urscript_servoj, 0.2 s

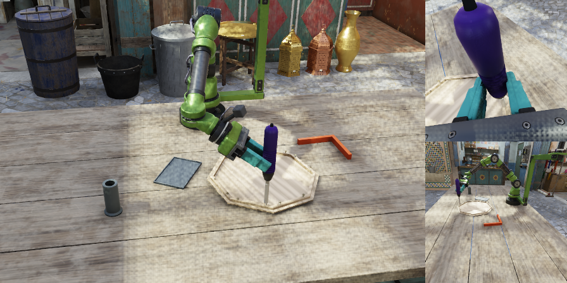R joints 2 41 -12 86 -81 -82 -97, 551 85 916, 32 80 -51, 93 -37 0, 33. Camera 1481 -205 1527, -86 14 -50, 16 99 1
servoj([0.0413, 0.7235, -0.2037, 1.5027, -1.4060, -1.4276, -1.7000])
rq_move(164)

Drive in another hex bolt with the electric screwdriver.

servoj([0.0414, 0.7254, -0.2036, 1.5030, -1.4051, -1.4272, -1.7028])
rq_move(254)
